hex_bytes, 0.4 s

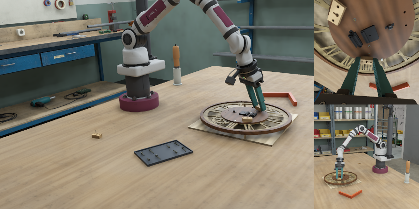R 342 377 1060, 34 93 14, -38 0 92, 30. Camera 428, -2 31 95, 100 6 0

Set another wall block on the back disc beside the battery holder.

80A80381C7F77F3802FFF
